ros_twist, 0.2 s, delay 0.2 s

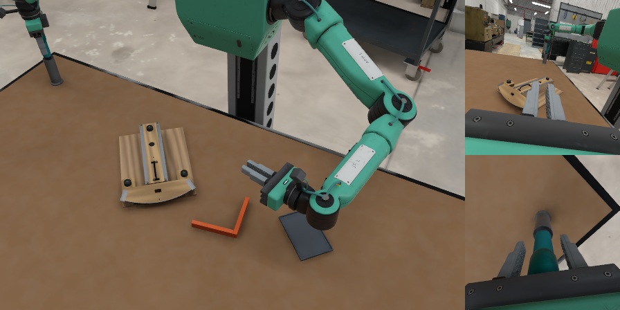R 346 -613 159, 0 0 -100, -64 -77 0, 56. L 576 326 229, -18 -98 -1, -98 18 1, 12. Base. Camera 1224 630 1034, -60 -33 -73, -47 88 0

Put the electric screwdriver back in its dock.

right_twist: {linear: {x: 0.002, y: 0.002, z: 0.134}, angular: {x: 0.00, y: 0.00, z: 0.00}}
right_gripper: {position: 0.056}
left_twist: {linear: {x: 0.000, y: 0.000, z: 0.000}, angular: {x: 0.00, y: 0.00, z: 0.00}}
left_gripper: {position: 0.012}
cmd_vel: {linear: {x: 0.000, y: 0.000}, angular: {z: 0.00}}
